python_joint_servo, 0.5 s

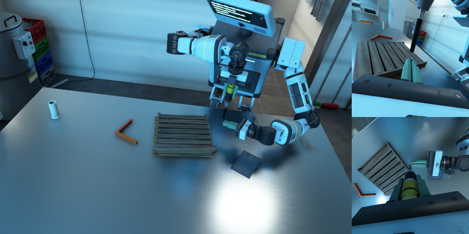R joints 135 9 -84 90 106 -98 83, 454 21 286, -1 0 -100, 0 100 0, 32. L joints 63 34 -45 97 123 -63 103, 453 38 114, -20 -97 -15, -98 20 0, 2. Torso joints 379. Base. Camera 1493 109 937, -74 -24 -63, -36 93 7
right.servo_j([2.350, 0.158, -1.464, 1.573, 1.845, -1.718, 1.448])
right.gripper.move(0.032)
left.servo_j([1.102, 0.601, -0.794, 1.686, 2.153, -1.095, 1.806])
left.gripper.move(0.002)
torso.move(0.379)
base.move(0.000, 0.000, 0.000)

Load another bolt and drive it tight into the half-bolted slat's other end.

right.servo_j([2.344, 0.136, -1.469, 1.541, 1.832, -1.713, 1.436])
right.gripper.move(0.015)
left.gripper.move(0.003)
